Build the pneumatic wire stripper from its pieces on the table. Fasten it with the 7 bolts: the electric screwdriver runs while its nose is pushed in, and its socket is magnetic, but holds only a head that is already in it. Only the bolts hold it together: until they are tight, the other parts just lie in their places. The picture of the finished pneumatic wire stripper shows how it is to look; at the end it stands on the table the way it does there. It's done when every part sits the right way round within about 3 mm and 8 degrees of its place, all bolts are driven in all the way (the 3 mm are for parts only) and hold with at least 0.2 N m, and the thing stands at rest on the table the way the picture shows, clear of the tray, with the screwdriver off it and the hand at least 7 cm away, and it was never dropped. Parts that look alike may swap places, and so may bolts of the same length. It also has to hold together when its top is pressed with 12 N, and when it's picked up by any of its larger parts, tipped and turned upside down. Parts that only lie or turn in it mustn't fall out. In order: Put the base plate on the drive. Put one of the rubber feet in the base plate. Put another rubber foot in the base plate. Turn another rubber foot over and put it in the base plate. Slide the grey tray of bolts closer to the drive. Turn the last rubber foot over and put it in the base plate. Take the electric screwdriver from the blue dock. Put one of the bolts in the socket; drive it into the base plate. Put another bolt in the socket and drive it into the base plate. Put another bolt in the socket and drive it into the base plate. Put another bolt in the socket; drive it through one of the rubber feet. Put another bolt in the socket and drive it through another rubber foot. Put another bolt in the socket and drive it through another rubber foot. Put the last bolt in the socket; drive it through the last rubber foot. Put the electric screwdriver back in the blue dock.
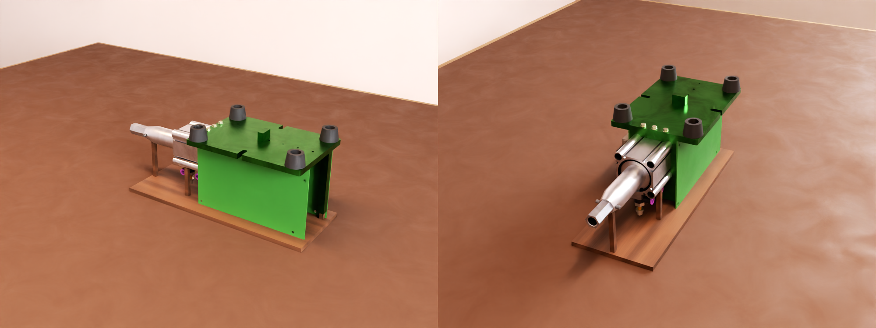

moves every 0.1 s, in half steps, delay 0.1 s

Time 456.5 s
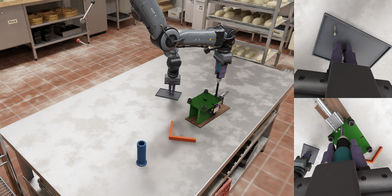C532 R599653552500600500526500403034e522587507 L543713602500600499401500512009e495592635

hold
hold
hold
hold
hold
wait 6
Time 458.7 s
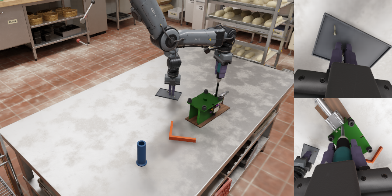C532 R599653552500600499526499403034e522587507 L543713602500600499401500512010e495592635

hold
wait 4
L498502500500500500490
hold
hold
hold
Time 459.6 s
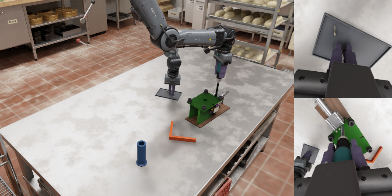C532 R599653552500600499526499403034e522587507 L543713602500600499401500512010e495592635

hold
hold
hold
hold
hold
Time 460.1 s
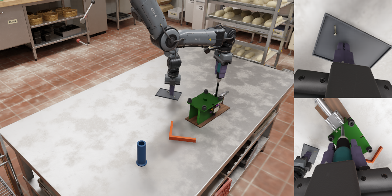C532 R599653552500600499526499403034e522587507 L544713602500600499401501512001e495592635

hold
Re507498493
R494504497 L498490500
R496494500 L498474500
R498486502 L504458504500490500500
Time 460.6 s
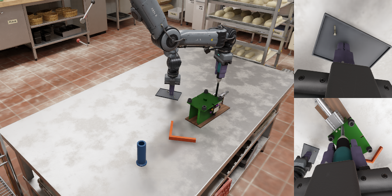C532 R599652552500600500526500403034e523586506 L544713602500600499401501512001e495592636

R500474500 L513444509500472500500
R500456502 L527442515500454500500
R500444504502498498500 L536450520500438500500
R489454525509492487500 L540454520500430500500
R476478556523486474500 L540456518500428500500
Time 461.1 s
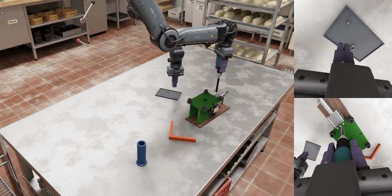C532 R599642553502600501527501404034e519588506 L549697605501600499404501473002e488592640

R462496574532480465500 L538458520500428500500
R458502574535478459500e431534452 L538458518500430500500
R457506568533478457500e439530435 L538458518500430500500
R457508562533478459500 L540456516500430500500
R454512557532480461500 L538456518500430500500
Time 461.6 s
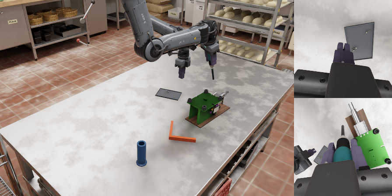C532 R590641570530591529545513412034e504595497 L560686610502600499438501422002e485594633

R453512547530482461500 L540456518500430500500
R450514539528484461500 L540456518502430500500
R448514533526486461500 L540456520502430500500
R447514523526486461500 L540456520500430500500
R448516513524488460500 L542456521500430500500
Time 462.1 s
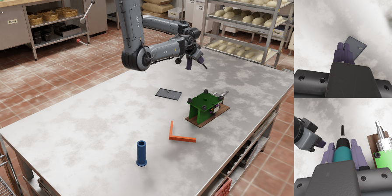C532 R576645583552564557565515425034e493598481 L571674615501600500501500400002e487597620

R449518505524490462500 L542454517502430500500
R448516500524490464500 L540458516502430500500
R446516494522492464500 L537462516500438500500
R447516488522494464500 L529466513500448500500
R462514500519494472500 L521474510502462500500
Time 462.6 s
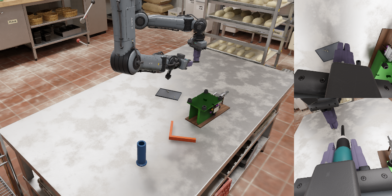C532 R562649585562528574575506435034e484598475 L582662620500600501562500422002e494597612

R492510519512496481500 L513484509502474500500
R513504532507498491500 L509490507500486498500
R517502526 L506496505
R511502513
R506500505
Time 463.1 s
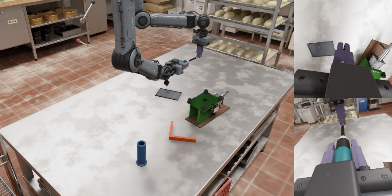C532 R559652589562510578578500437034e485599481 L586658622501600501578500437002e496596612

hold
hold
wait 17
R506500505
R509502509
R511502511
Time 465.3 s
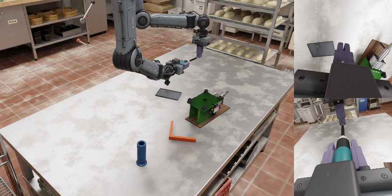C532 R560653590562511577578500437034e486599482 L586658622501600501578500437002e496596612

R509502509
R506500505
R502498502
hold
hold
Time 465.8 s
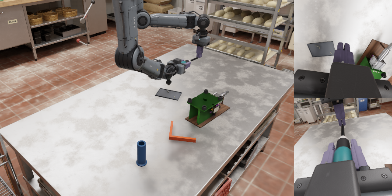C532 R562653592562511577578500437034e487599485 L586658622501600501578500437002e496596612

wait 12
R502498502
R504498504
R505498507
R505498509
R507498511
R509496513 L498500496500500502500
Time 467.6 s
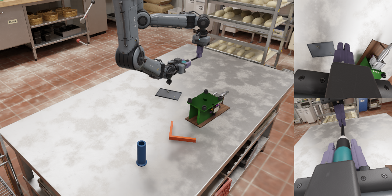C532 R562653593562511577578500437034e488599486 L586658622501600501578500437002e496596612

R511496513
L497500494498500502500
hold
R502498504
R498498500 L496502496
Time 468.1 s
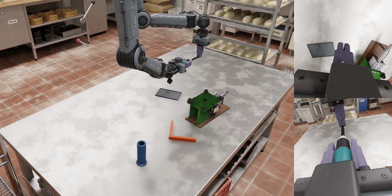C532 R563653594562511577578500437034e488599487 L586658622501600502578500438002e496596612

R498500498
R498500498
hold
hold
hold
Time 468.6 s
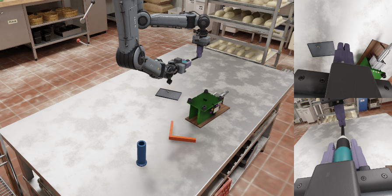C532 R563653593562511577578500437034e488599486 L586658622500600501578500437001e496596612

hold
hold
hold
hold
hold
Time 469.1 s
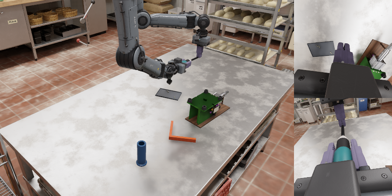C532 R563653593562511577578500437034e488599487 L586658622500600501578501437001e496596612

hold
hold
R500498500500500498500
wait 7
L500500500500500500515
hold
hold
hold
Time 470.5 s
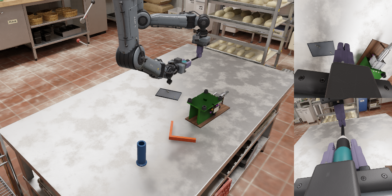C532 R563653593562511577578500437034e488599487 L586658622500600501578500437001e496596612

hold
hold
R498500498 L502500502
R489498487 L505498507
R482498478 L509496511
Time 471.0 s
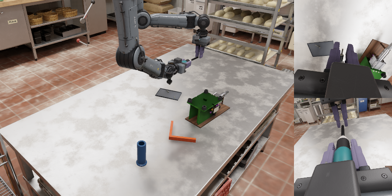C532 R563653593562510577578500437034e488599486 L586658622500600501578501437016e496596612

R486500482e500500478 L507498509
Re517498488
R502498498e521498490 L502498502500500500494
R502494482496502504500 L502500502500504500500
R502490458489506509500 L502502502498510500500
